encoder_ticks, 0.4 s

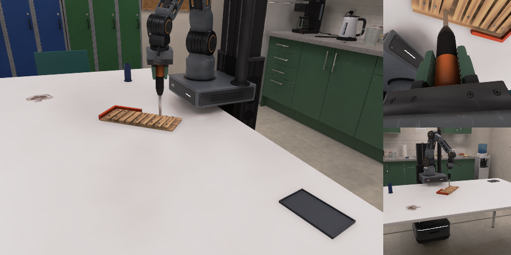R joints -35 7 128 -7 52 -36, 330 166 192, -4 -14 -99, 97 -26 -1, 33. Torso joints 480. Base. Camera 726 1208 469, -42 -81 -41, -89 45 3
1653,2129,3502,1969,2642,1639,33,480,0,0,2048

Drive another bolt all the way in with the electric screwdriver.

1653,2128,3501,1969,2644,1639,0,480,0,0,2048
